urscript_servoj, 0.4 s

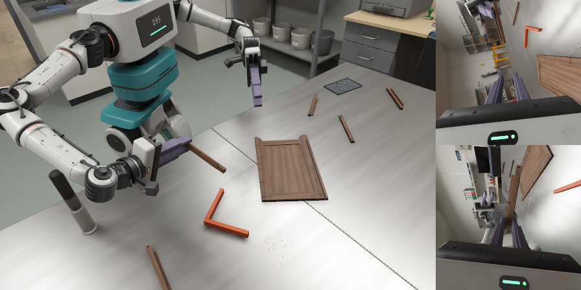R joints 67 84 -87 78 -11 79 -6, 430 -355 209, 20 94 -26, -26 -21 -94, 19. L joints 62 25 -69 96 -111 26 -97, 562 -125 244, 40 -87 -27, -7 27 -96, 27. Torso joints 335. Base. Camera 803 -854 703, -37 68 -64, 91 42 -8
servoj([1.1666, 1.4611, -1.5128, 1.3593, -0.1904, 1.3870, -0.0981]) # right
rq_move(217) # right
servoj([1.0902, 0.4439, -1.2072, 1.6671, -1.9291, 0.4483, -1.6914]) # left
rq_move(201) # left
set_torso([0.335])
set_base([0.000, 0.000, 0.0000])

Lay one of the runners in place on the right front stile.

servoj([1.1646, 1.2996, -1.5913, 1.3968, 0.0504, 1.3034, -0.2637]) # right
rq_move(255) # right
servoj([1.0937, 0.4442, -1.2056, 1.6684, -1.9265, 0.4515, -1.6900]) # left
set_torso([0.332])
set_base([0.000, 0.000, -0.0002])
